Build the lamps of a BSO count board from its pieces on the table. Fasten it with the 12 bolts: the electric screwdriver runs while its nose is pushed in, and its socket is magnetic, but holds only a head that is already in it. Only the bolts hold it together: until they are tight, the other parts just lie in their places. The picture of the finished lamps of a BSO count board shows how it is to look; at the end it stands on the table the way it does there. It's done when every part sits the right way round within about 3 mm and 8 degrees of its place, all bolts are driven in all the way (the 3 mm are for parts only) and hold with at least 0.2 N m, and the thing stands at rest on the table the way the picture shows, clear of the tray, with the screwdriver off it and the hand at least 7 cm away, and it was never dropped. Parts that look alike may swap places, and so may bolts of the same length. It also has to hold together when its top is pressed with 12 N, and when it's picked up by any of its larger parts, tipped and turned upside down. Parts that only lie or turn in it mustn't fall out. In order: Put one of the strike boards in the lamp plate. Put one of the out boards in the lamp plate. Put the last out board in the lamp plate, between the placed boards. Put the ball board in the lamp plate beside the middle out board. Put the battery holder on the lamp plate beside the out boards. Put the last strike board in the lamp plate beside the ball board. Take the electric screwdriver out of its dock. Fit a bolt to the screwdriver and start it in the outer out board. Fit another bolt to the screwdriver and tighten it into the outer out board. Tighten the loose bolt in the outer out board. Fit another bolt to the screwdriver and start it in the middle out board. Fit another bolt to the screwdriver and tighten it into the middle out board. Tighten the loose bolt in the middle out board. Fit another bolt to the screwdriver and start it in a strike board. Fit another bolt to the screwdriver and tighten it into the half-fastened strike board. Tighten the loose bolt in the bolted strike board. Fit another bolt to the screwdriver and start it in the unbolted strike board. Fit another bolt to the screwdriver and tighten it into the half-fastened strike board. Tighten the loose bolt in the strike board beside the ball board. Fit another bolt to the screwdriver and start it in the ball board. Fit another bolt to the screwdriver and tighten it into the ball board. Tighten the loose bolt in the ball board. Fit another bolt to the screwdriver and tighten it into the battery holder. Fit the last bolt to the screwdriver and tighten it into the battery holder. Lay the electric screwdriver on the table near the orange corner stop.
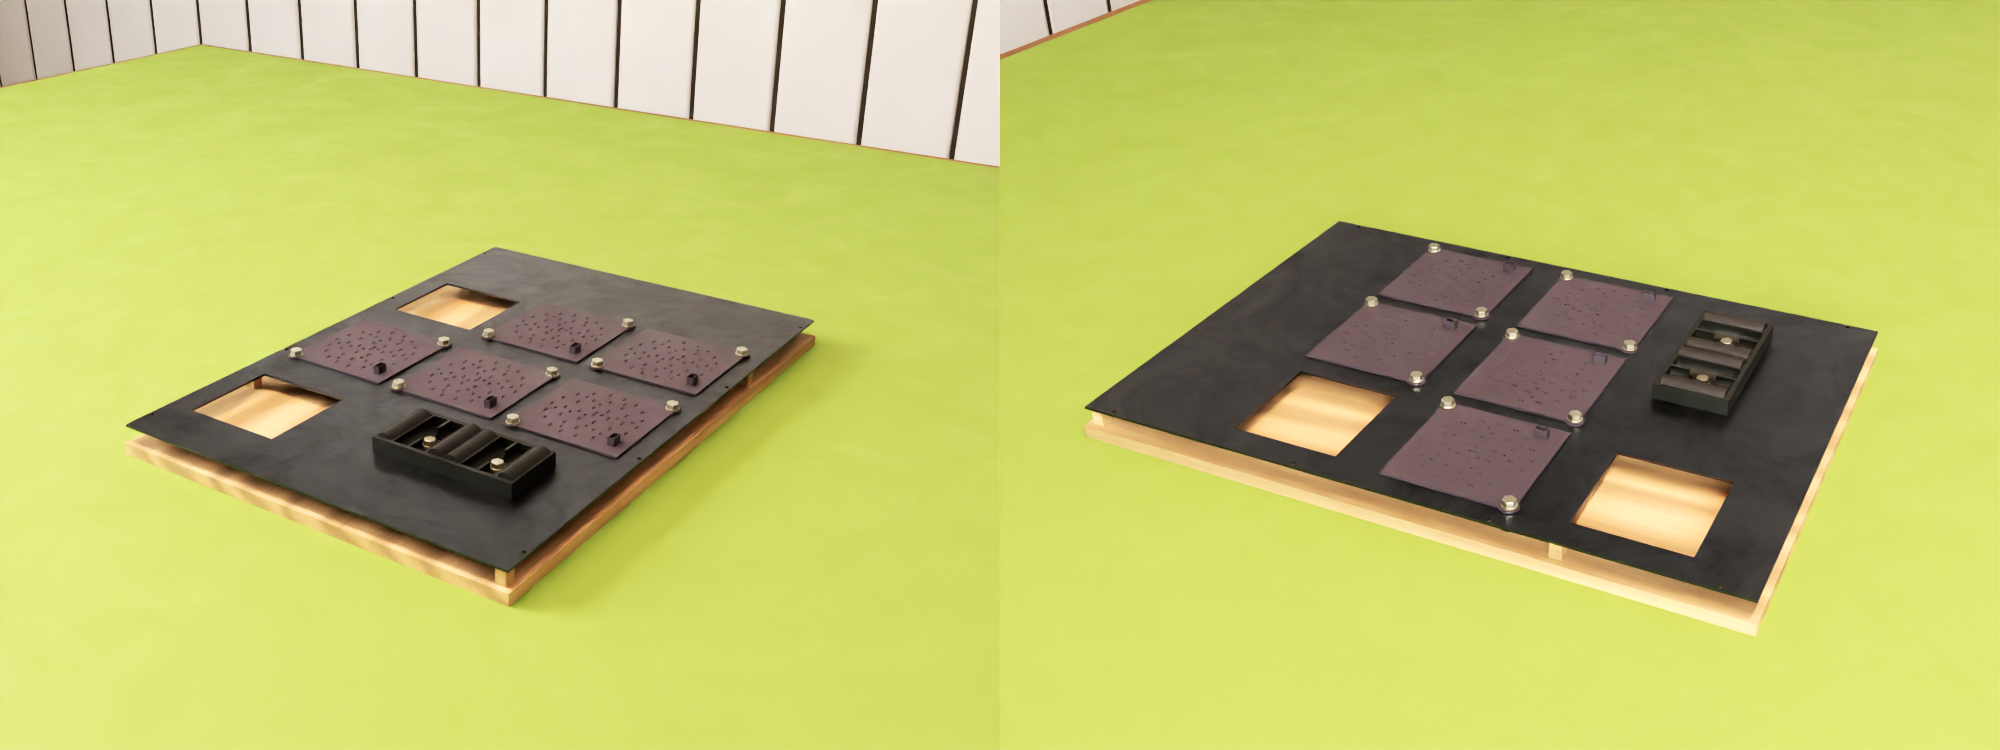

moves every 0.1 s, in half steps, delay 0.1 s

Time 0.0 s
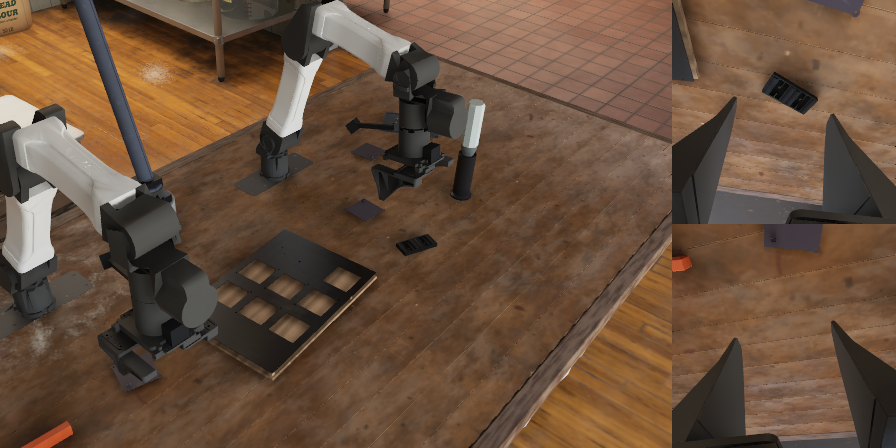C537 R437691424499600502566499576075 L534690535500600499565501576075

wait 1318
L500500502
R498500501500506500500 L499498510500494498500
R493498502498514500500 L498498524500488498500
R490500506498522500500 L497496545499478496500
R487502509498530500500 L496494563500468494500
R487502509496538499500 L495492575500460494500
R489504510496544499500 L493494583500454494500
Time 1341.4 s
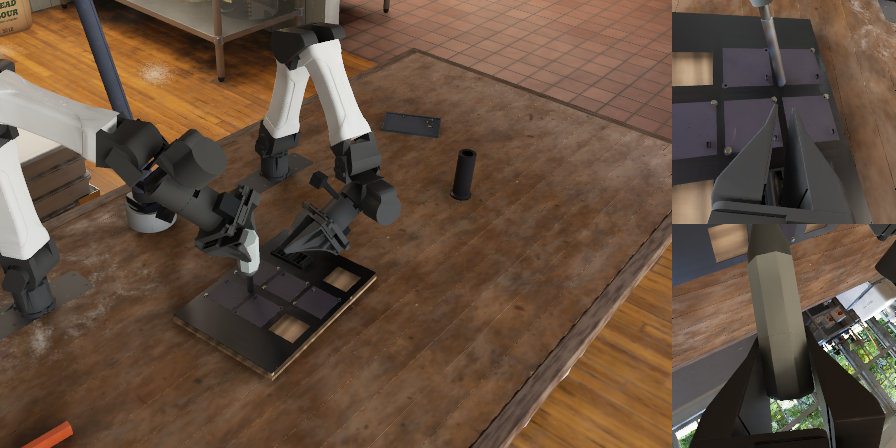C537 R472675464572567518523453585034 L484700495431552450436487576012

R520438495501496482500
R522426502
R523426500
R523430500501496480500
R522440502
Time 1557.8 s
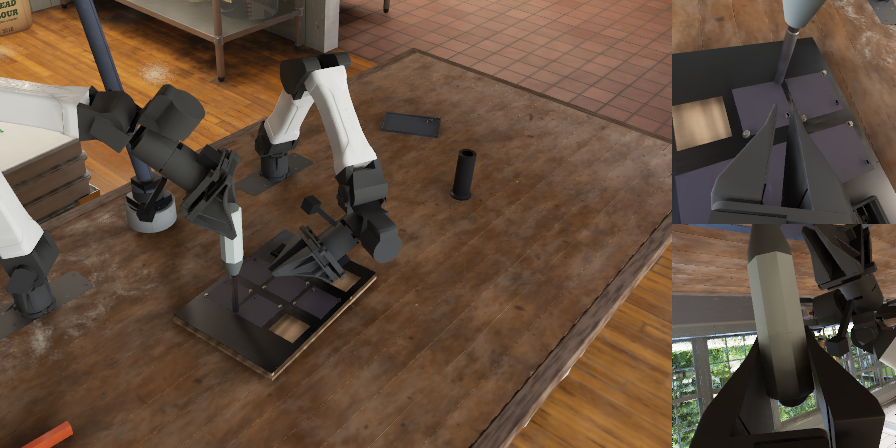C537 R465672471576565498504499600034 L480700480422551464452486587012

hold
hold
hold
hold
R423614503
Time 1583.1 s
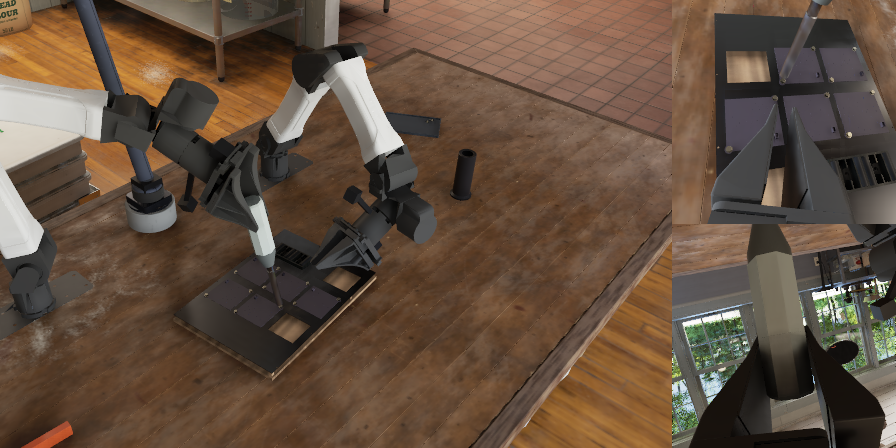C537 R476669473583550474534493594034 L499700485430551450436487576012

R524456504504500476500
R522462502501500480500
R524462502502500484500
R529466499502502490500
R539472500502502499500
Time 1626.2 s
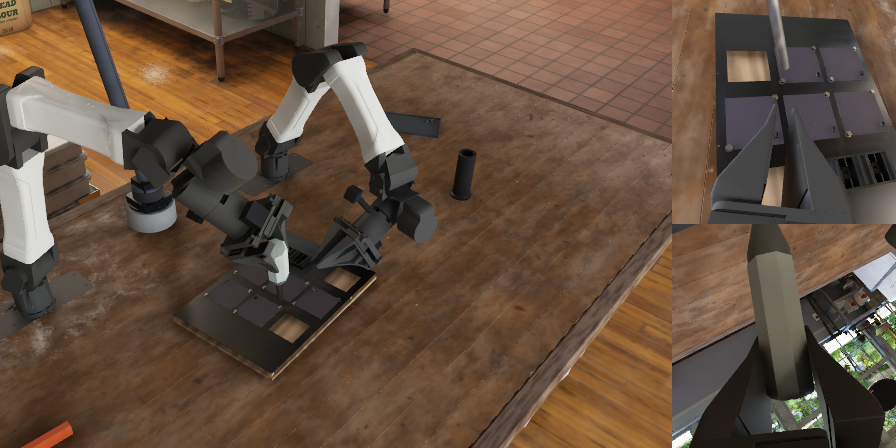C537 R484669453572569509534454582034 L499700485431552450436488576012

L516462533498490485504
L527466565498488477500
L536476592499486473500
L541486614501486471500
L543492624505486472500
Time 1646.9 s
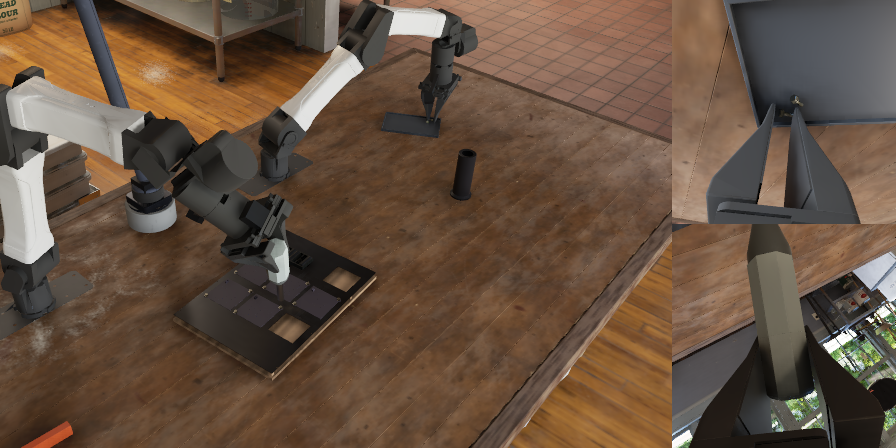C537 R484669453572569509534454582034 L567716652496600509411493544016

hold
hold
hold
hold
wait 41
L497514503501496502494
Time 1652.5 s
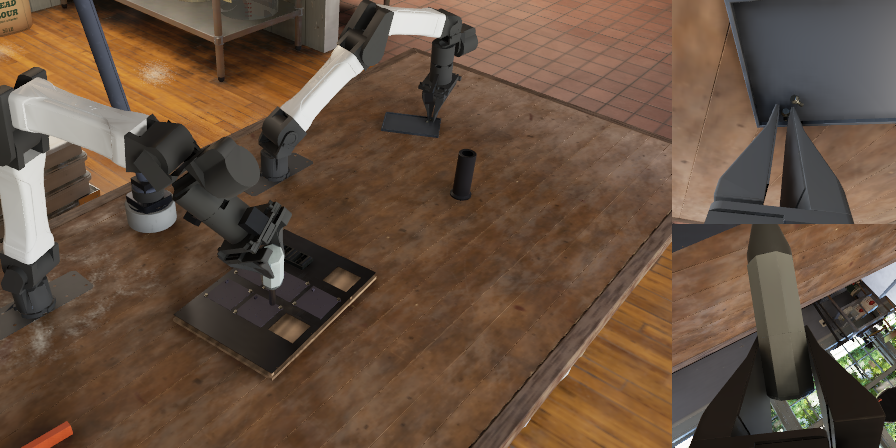C537 R482672453569572508537455581034 L567716652496600509410492544010

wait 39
L500498500
L500498500500500502500
L500496502
L501498502
hold
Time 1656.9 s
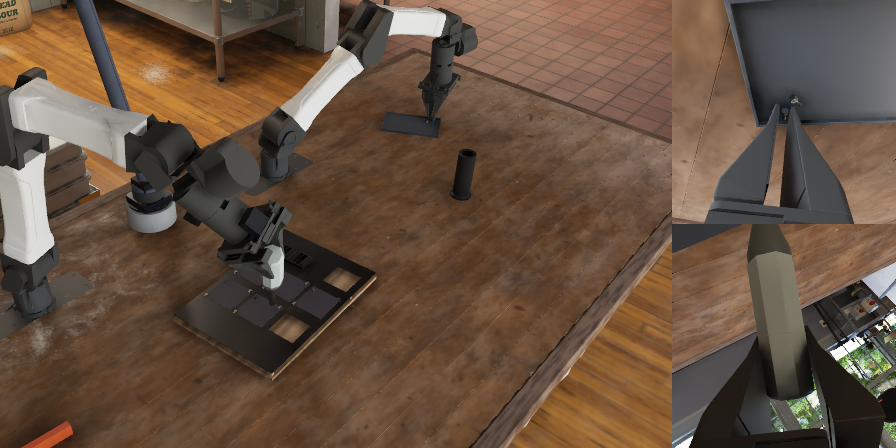C537 R482672453569572508537455581034 L567715652496600509411492544010

hold
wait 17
L500506500500500502505
L502502500500500500500
L501500502500500498500
L501498502502500499500
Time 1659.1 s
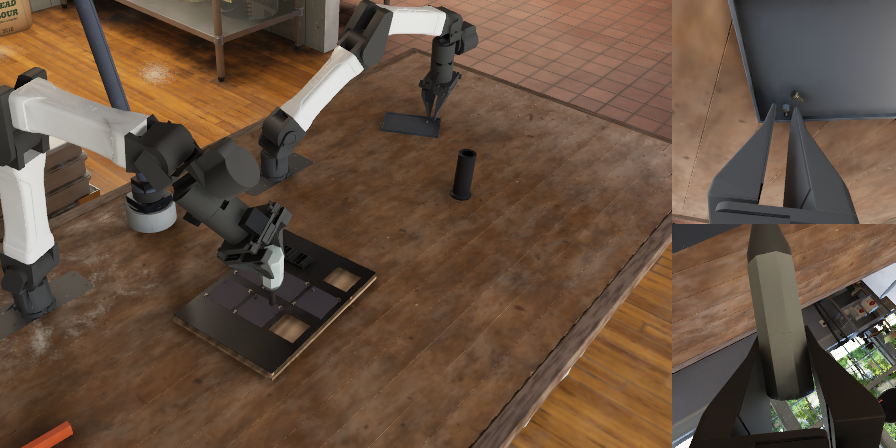C537 R482672453569572508537455581034 L567715652496600509410492544015

L502496500
L500490502500500498500
L500486502500502498500
L501478496500506498500
L501472496501508496504
L503472497500510494500
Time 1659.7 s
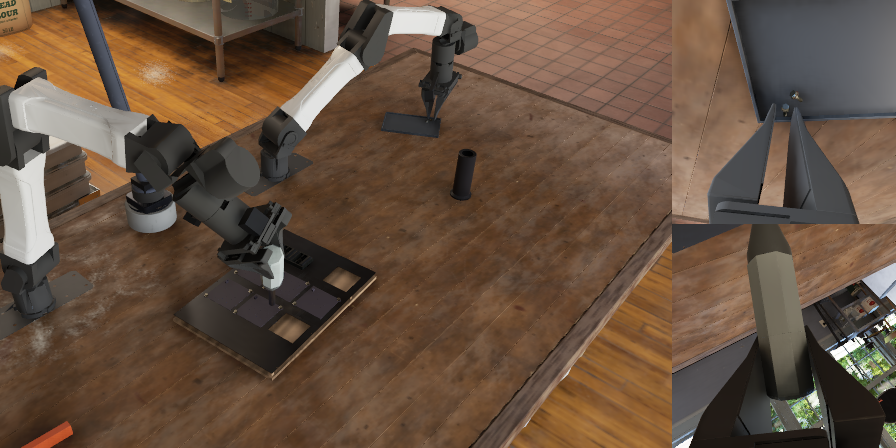C537 R482672453569572508537455581034 L567714651496600509412492546019

L505474497500510494500
L503478495501506496497
hold
hold
hold
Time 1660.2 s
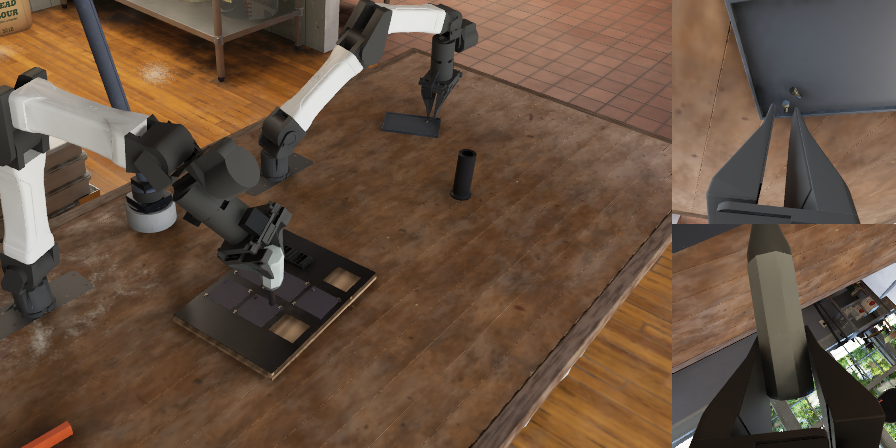C537 R482672453569572508537455581034 L568713651497600509413493549016

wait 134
L502486499500502498500
L502492499
L502498500500500500500
L502498500
L502496499500498502500
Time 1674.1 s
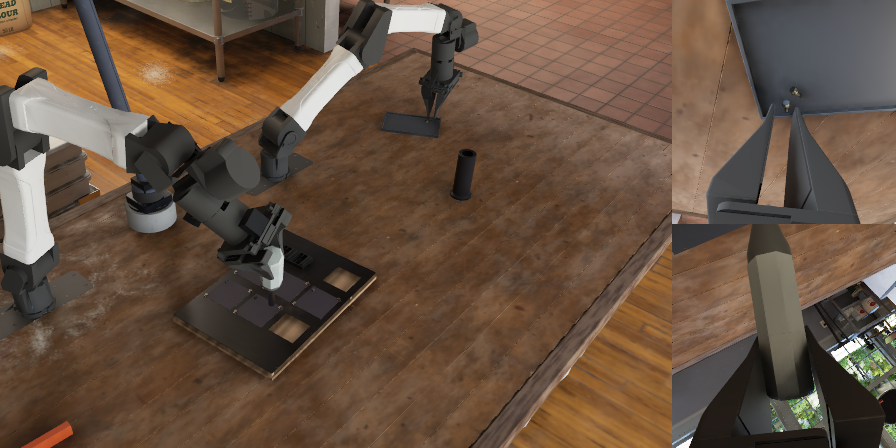C537 R482673453568573509537455581034 L567713651497600509413493548016

L500500502500496502500
L499506506501494502497
L497514503501496502507
L497518505501496504500
L497520503499496504500
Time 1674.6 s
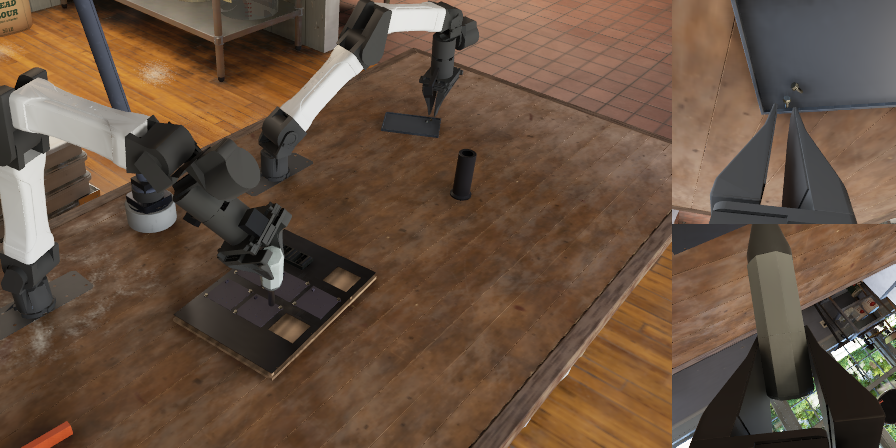C537 R482673453568573509537455581034 L567712652497600509412493546013

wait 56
L497508503
L501502502500498500500
L504496501500500498500
L503500503
L501504504501498496500
L501510502
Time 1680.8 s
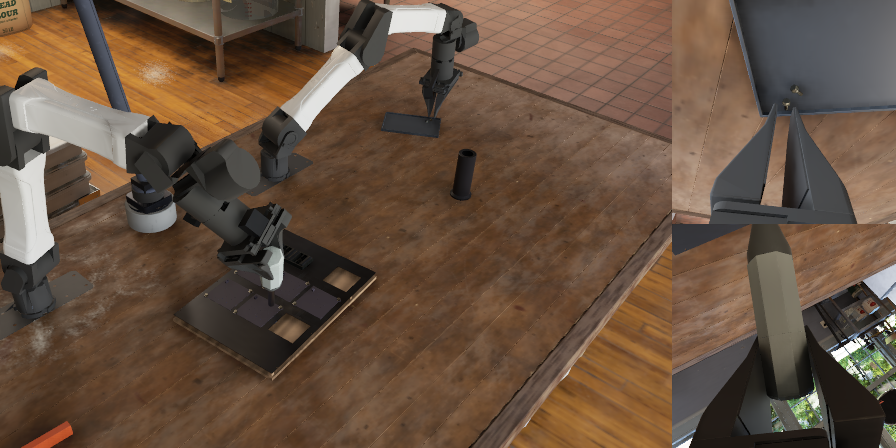C537 R482673453568573509538455581034 L568713652497600509412493546013

L500512502500496498500
L500506502
L501500502
hold
hold
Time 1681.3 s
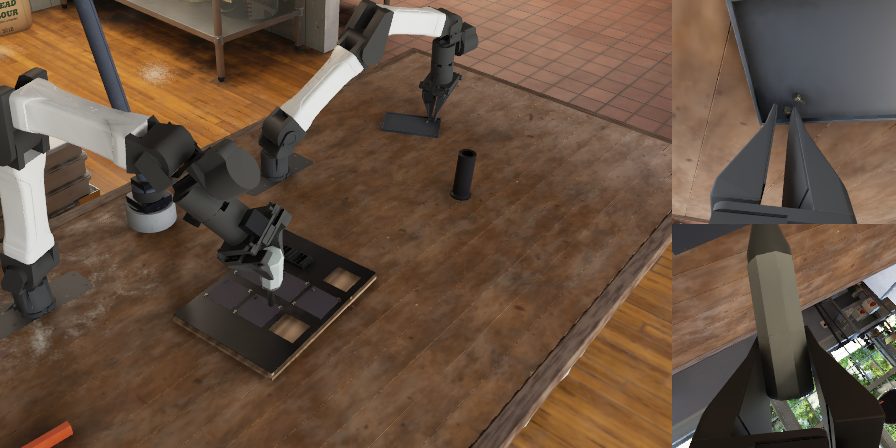C537 R482673453568573509538455581034 L568716652497600509411493545013

hold
hold
hold
hold
hold
hold
hold
hold
hold
hold
hold
hold
hold
hold
hold
hold
hold
hold
hold
hold
hold
hold
hold
hold
hold
hold
hold
hold
hold
hold
hold
hold
hold
hold
hold
hold
hold
hold
hold
hold
L501496502500498498495
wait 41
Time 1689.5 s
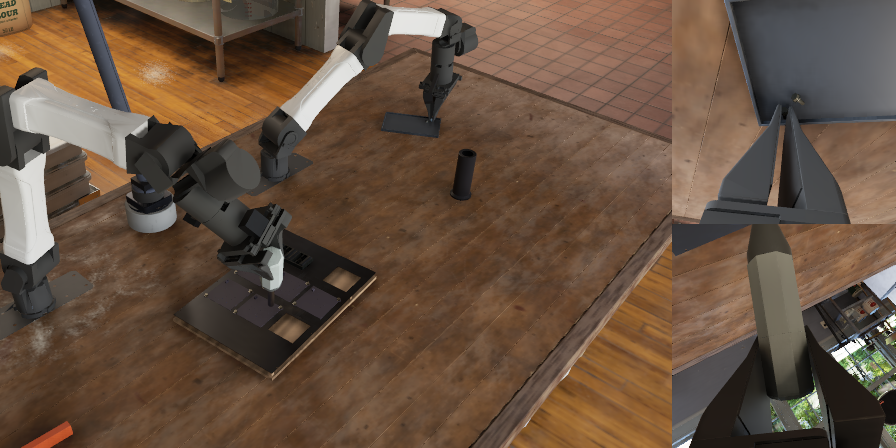C537 R482673453568573509538455581034 L568716652497600509411493546006

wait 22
L502498500500500500500
L502488500
L501472502503500497500
L492466498
L472470489
L456476477500502498500
L445482472
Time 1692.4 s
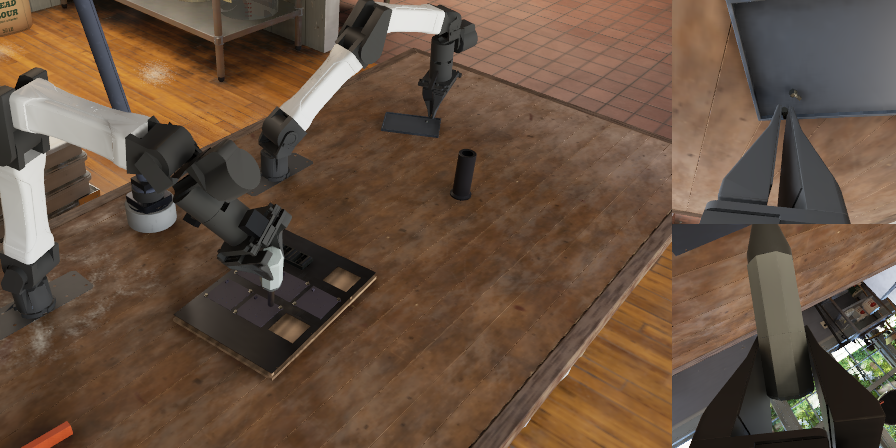C537 R482673453568573509538455581034 L565713650497600509411493546006

L450492477500500498500
L461502484
L476514490500500500500
L483526494498502501500
L489526495497502503500
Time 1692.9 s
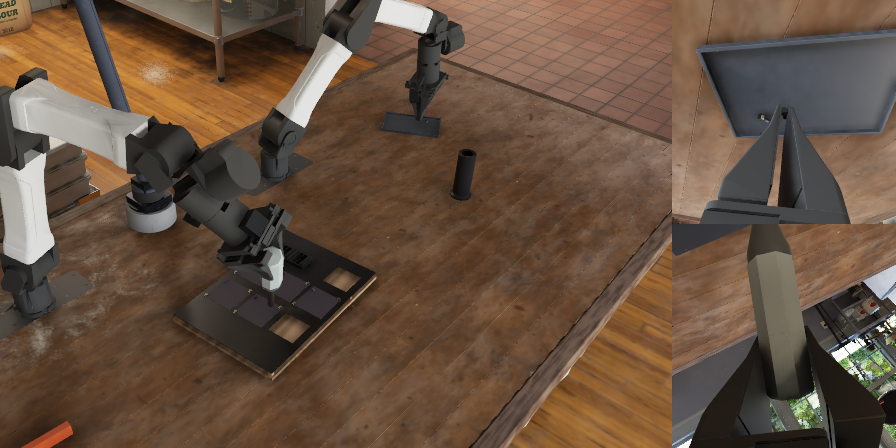C537 R482673453568573509538455581034 L557715646496600509411493546006

L494518499
L496514501
hold
hold
L496514499
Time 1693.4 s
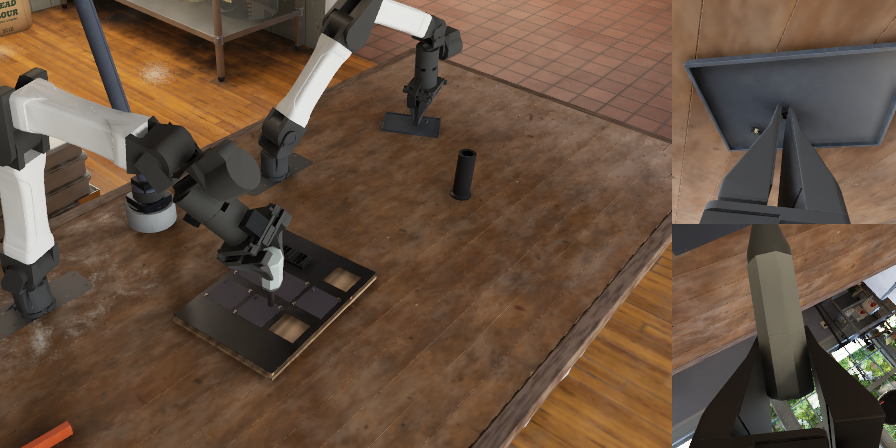C537 R482673453568573509538455581034 L557716646496600509412493546006

hold
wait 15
L496514499498500501508
hold
hold
hold
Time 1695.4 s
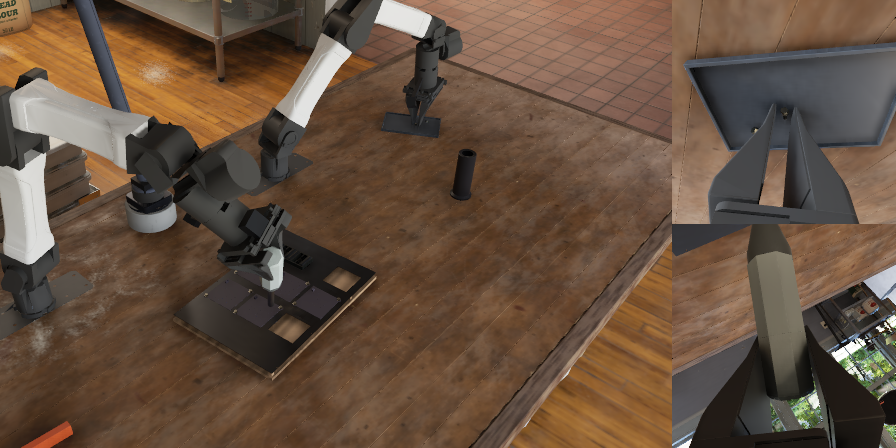C537 R482673453568573509538455581034 L557716645496600509412493546014

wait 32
L498508500
L500498498500498500500
L502490500498496500500
L501488502496492501500
L503486503493486502500
L505488505491478504500
L504492509488472505503
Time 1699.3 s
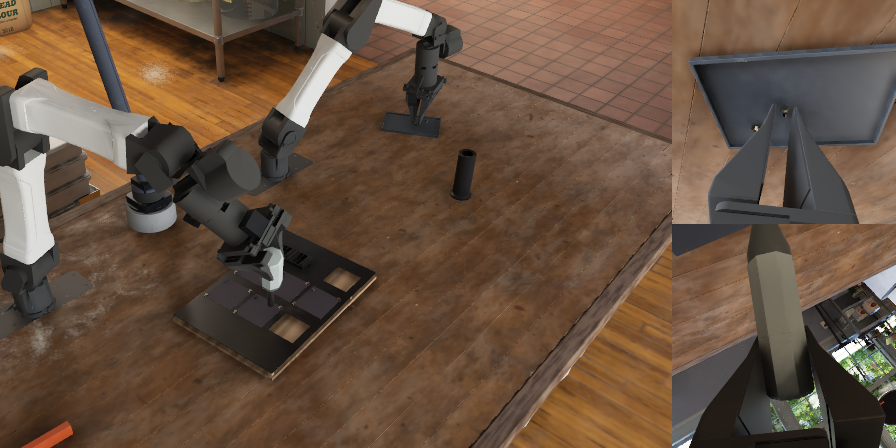C537 R482673453568573509538455581034 L557714645495600506410493542014

L501498511486468507500
L502502509485468509496
L500504506488472507500
L501504504492480506500
L501504504
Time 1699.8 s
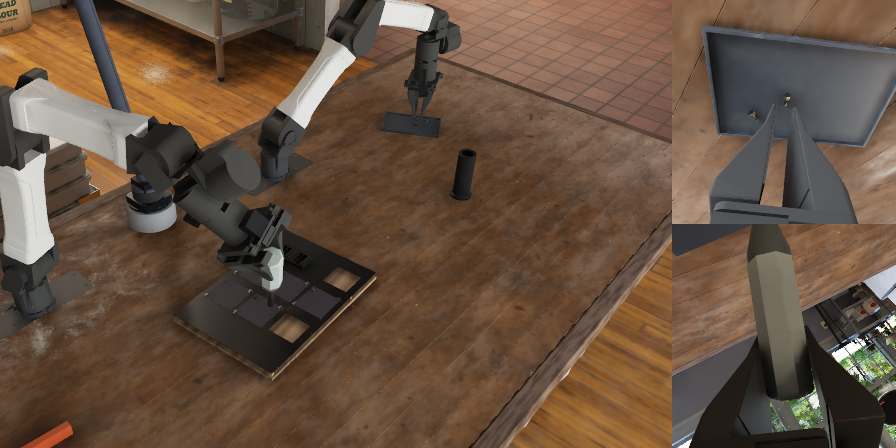C537 R482673453568573509538455581034 L557713647491599496403492523013

hold
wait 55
L500508500498500500500
L499512498498502501500
L498520500
L494526499497502503500
